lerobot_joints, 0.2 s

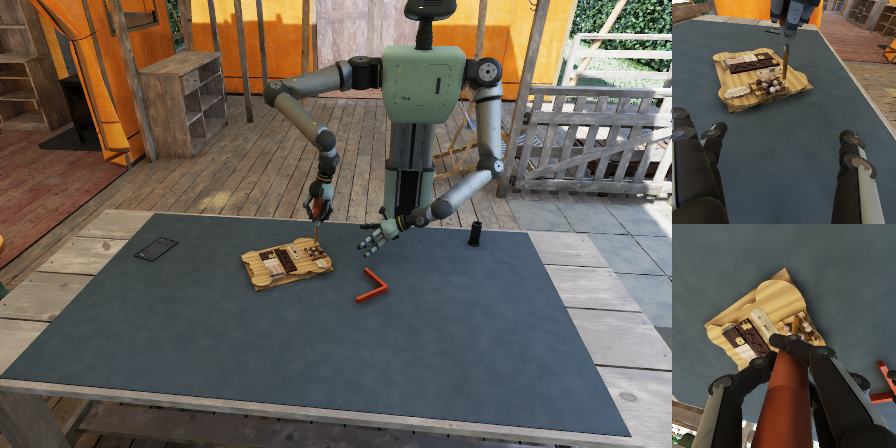R joints 79 64 -108 118 -73 -32 49, 416 -377 166, 14 -23 -96, -7 97 -24, 27, tips 0 -14 144, 23 -7 144, 0 30 147, -23 -2 145. L joints 25 12 -61 71 -39 4 102, 413 -194 86, 0 -91 -42, -100 0 0, 126, tips 0 76 145, 23 -102 130, 0 -74 147, -23 -102 129. Torso joints 871. Base. Camera 1816 -135 987, -85 -10 -52, -11 99 0
{"right_j1.pos": 78.8, "right_j2.pos": 63.8, "right_j3.pos": -108.3, "right_j4.pos": 118.0, "right_j5.pos": -72.6, "right_j6.pos": -32.0, "right_j7.pos": 48.7, "right_grip.pos": 21, "right_thumb_x.pos": 0.0, "right_thumb_y.pos": -13.7, "right_thumb_z.pos": 143.9, "right_index_x.pos": 23.0, "right_index_y.pos": -6.7, "right_index_z.pos": 144.2, "right_middle_x.pos": 0.0, "right_middle_y.pos": 30.5, "right_middle_z.pos": 146.6, "right_ring_x.pos": -23.0, "right_ring_y.pos": -2.1, "right_ring_z.pos": 145.0, "left_j1.pos": 24.6, "left_j2.pos": 12.1, "left_j3.pos": -60.8, "left_j4.pos": 71.4, "left_j5.pos": -38.8, "left_j6.pos": 3.7, "left_j7.pos": 102.4, "left_grip.pos": 100, "left_thumb_x.pos": 0.0, "left_thumb_y.pos": 76.1, "left_thumb_z.pos": 145.4, "left_index_x.pos": 23.0, "left_index_y.pos": -101.9, "left_index_z.pos": 129.9, "left_middle_x.pos": 0.0, "left_middle_y.pos": -73.8, "left_middle_z.pos": 146.8, "left_ring_x.pos": -23.0, "left_ring_y.pos": -102.5, "left_ring_z.pos": 129.0, "t1.pos": 871.4, "forward.pos": 0.0, "left.pos": 0.0, "turn_left.pos": 0.0}

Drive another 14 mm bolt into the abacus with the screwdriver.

{"right_j1.pos": 82.1, "right_j2.pos": 59.8, "right_j3.pos": -114.3, "right_j4.pos": 118.1, "right_j5.pos": -72.9, "right_j6.pos": -33.5, "right_j7.pos": 53.8, "right_grip.pos": 9, "right_thumb_x.pos": 0.0, "right_thumb_y.pos": 9.3, "right_thumb_z.pos": 131.8, "right_index_x.pos": 23.0, "right_index_y.pos": -8.9, "right_index_z.pos": 143.2, "right_middle_x.pos": 0.0, "right_middle_y.pos": -2.7, "right_middle_z.pos": 134.8, "right_ring_x.pos": -23.0, "right_ring_y.pos": -4.6, "right_ring_z.pos": 143.7, "left_j1.pos": 24.5, "left_j2.pos": 11.8, "left_j3.pos": -60.8, "left_j4.pos": 70.7, "left_j5.pos": -38.7, "left_j6.pos": 3.9, "left_j7.pos": 101.9, "left_grip.pos": 100, "left_thumb_x.pos": 0.0, "left_thumb_y.pos": 76.1, "left_thumb_z.pos": 145.4, "left_index_x.pos": 23.0, "left_index_y.pos": -103.3, "left_index_z.pos": 128.3, "left_middle_x.pos": 0.0, "left_middle_y.pos": -73.8, "left_middle_z.pos": 146.8, "left_ring_x.pos": -23.0, "left_ring_y.pos": -102.5, "left_ring_z.pos": 129.0, "t1.pos": 874.9, "forward.pos": 0.1, "left.pos": 0.0, "turn_left.pos": 0.0}
